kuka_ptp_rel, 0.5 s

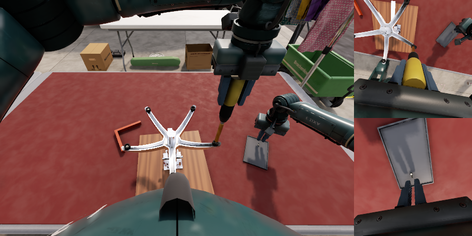R joints 54 49 -69 69 -109 76 -137, 510 -377 41, 0 0 -100, 41 91 0, 9. L joints 111 -7 -89 77 -69 94 85, 377 -122 379, -1 1 -100, -1 -100 -1, 34. Torso joints 437. Base. Head 0 47. Camera 109 0 604, 68 0 -73, 0 -100 0

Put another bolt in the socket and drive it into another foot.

R: GRIP(9.3)
L: PTP_REL {A1 -0.57, A2 0.07, A3 -0.50, A4 0.47, A5 -0.45, A6 -0.64, A7 0.17}
L: GRIP(0.0)
